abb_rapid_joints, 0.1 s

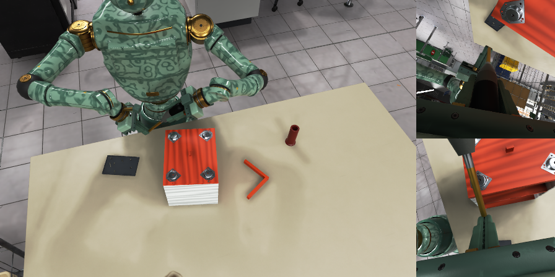R joints 99 32 -89 108 -101 71 -35, 456 -1 242, 0 52 -85, 100 -1 0, 1. L joints 61 47 -34 113 132 -83 4, 462 104 339, 5 -88 -48, 97 16 -20, 36. Torso joints 295. Base. Camera 1204 206 1219, -58 3 -82, 7 100 -2
T_ROB_R: MoveAbsJ [98.7,32.0,-88.6,107.9,-101.4,71.2,-35.3], vmax, fine, tool0;
T_ROB_R: g_MoveTo 1.1;
T_ROB_L: MoveAbsJ [61.1,46.6,-34.4,113.4,132.5,-83.2,4.0], vmax, fine, tool0;
T_ROB_L: g_MoveTo 35.8;
Set_torso [294.6];
Set_base [0.0,0.0,0.0];

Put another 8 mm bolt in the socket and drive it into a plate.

T_ROB_R: MoveAbsJ [98.7,32.0,-88.6,107.9,-101.4,71.2,-35.4], vmax, fine, tool0;
T_ROB_R: g_MoveTo 0.0;
T_ROB_L: MoveAbsJ [60.8,46.7,-34.2,113.8,131.9,-82.7,3.9], vmax, fine, tool0;
T_ROB_L: g_MoveTo 26.2;
Set_base [0.0,-0.1,0.0];
